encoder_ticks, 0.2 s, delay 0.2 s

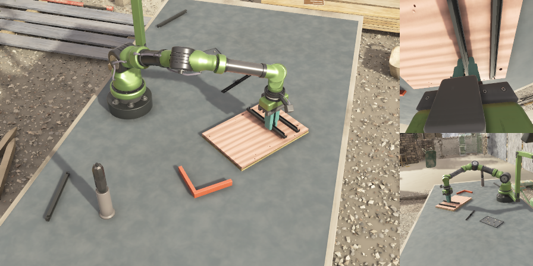R joints 30 65 58 68 -79 87 -144, 542 -10 40, -1 0 -100, 59 81 -1, 13. Camera 716 -1380 1203, -23 71 -66, 96 29 -2
2386,2793,2713,2822,1145,3043,409,13

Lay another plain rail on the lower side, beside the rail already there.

2387,2796,2711,2826,1144,3035,416,0
